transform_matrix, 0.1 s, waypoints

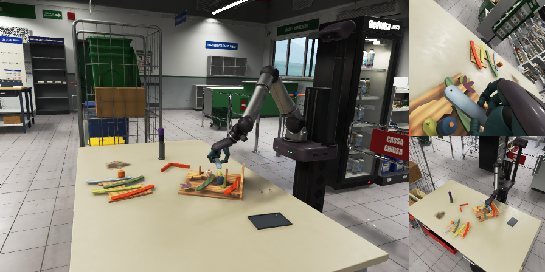R 614 107 134, 5 -10 -99, 96 -26 7, 12, tips 17 29 106, 17 66 107, 7 45 63, -10 43 56, -22 42 51. Base. Camera 1203 1310 573, -38 -90 -22, -92 39 3
matrix: 0.269 0.962 0.047 0.614 0.959 -0.263 -0.105 0.107 -0.089 0.073 -0.993 0.134; gripper: 0.012; thumb: 0.017 0.029 0.106; index: 0.017 0.066 0.107; middle: 0.007 0.045 0.063; ring: -0.010 0.043 0.056; little: -0.022 0.042 0.051
base: 0.000 0.000 0.000

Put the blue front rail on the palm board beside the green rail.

matrix: 0.361 0.932 0.006 0.673 0.931 -0.361 -0.051 0.050 -0.045 0.024 -0.999 0.120; gripper: 0.000; thumb: 0.018 0.038 0.102; index: 0.019 0.056 0.102; middle: 0.006 0.043 0.064; ring: -0.011 0.043 0.056; little: -0.021 0.040 0.053
base: 0.000 -0.001 0.000
